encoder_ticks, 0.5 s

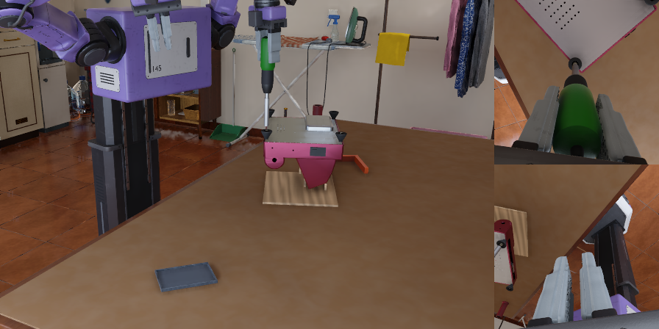R joints 141 63 65 96 4 -136 -59, 428 -295 450, -14 26 -95, -55 -83 -15, 14. L joints 154 -4 39 84 9 -91 -36, 474 11 397, 2 7 -100, 96 -27 0, 37. Torso joints 763. Base. Camera 1325 -1069 587, -61 72 -33, 76 65 1
3649,2768,2790,3140,2089,496,1379,14,3801,2008,2497,2998,2149,1015,1633,37,763,0,0,2048

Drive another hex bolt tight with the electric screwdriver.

3649,2769,2791,3141,2089,496,1379,14,3799,2011,2494,3015,2136,1036,1627,26,763,0,0,2048
